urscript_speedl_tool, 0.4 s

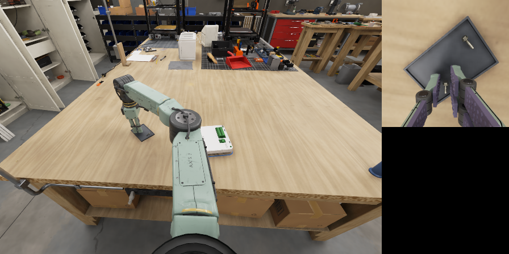R -277 538 599, 0 100 -1, 7 -1 -100, 14. Base. Camera 564, 0 66 75, 100 0 0

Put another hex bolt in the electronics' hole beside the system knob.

speedl(in_tool([-0.001, -0.024, 0.000, 0.00, 0.00, -0.44]), a=5)
rq_move(224)
set_base([0.000, 0.000, 0.000])
